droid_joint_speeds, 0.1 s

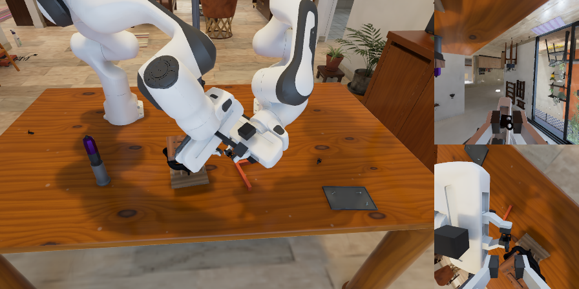R joints 0 36 38 91 11 60 -14, 606 57 248, -29 43 -86, 57 -64 -51, 20. L joints 12 13 9 133 131 44 -153, 595 88 207, 54 -77 -33, 81 59 -4, 15. Camera 1118 3 669, -78 6 -63, 7 100 1

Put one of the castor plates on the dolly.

[0.01, 0.01, 0.00, 0.02, 0.00, -0.03, 0.00, 0.75, 0.00, 0.00, 0.00, 0.00, 0.00, 0.00, 0.00, 0.86]
